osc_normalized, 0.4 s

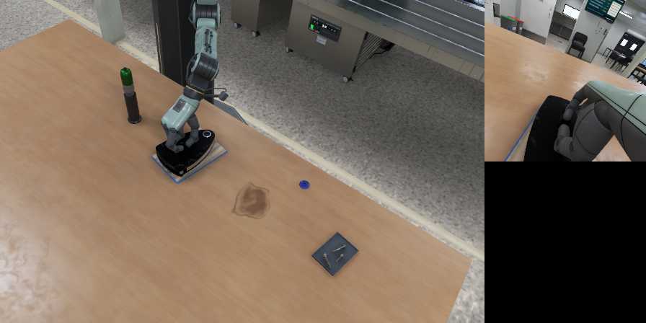R 529 -309 46, 26 -4 -96, 18 -98 9, 3, tips 24 40 129, 25 71 131, 8 54 76, -14 52 67. Base. Camera 1300 -622 998, -52 37 -77, 50 86 7

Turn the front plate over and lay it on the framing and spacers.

[0.000, 0.000, 0.000, 0.000, 0.000, 0.000, 0.86, 0.001, -0.056, 0.013, -0.007, 0.054, 0.012, 0.000, 0.000, 0.000, 0.000, 0.000, 0.000, 0.000, 0.000, 0.000]
